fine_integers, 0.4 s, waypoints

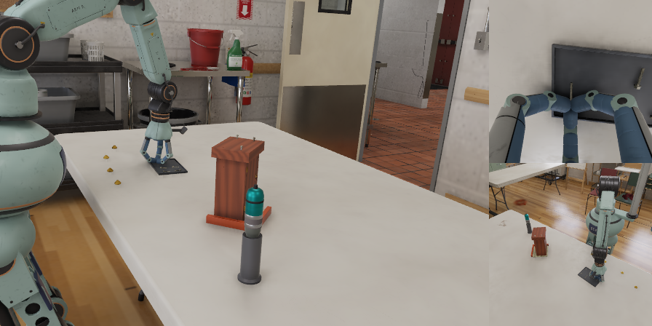R 448 219 3, -6 5 -100, -51 -86 -2, 1, tips 0 -8 132, 7 4 132, -7 4 132. Base. Camera -101 -1245 494, 50 81 -29, 86 -51 6
44843,21900,280,-29957,8133,1060,62,0,-793,13181,748,438,13183,-724,414,13205,0,0,0

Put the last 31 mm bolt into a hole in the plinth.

44839,21900,662,-29959,8133,1062,0,0,-446,12984,196,140,12783,-127,111,12805,-1,-24,0
